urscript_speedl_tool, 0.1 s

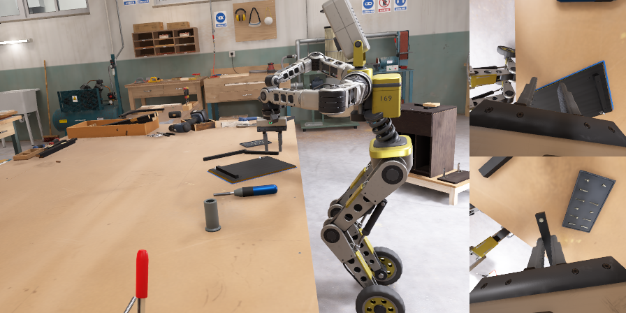R 176 399 2108, 1 100 0, -76 0 65, 14. L 117 399 1558, 0 100 0, -98 0 18, 42. Base. Camera 521, -2 26 97, 100 8 0

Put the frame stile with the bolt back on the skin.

speedl(in_tool([-0.015, -0.001, -0.003, 0.00, 0.00, 0.00]), a=5) # right
rq_move(255) # right
speedl(in_tool([-0.012, 0.004, 0.000, 0.00, 0.00, 0.00]), a=5) # left
rq_move(158) # left
set_base([0.000, 0.000, 0.11])
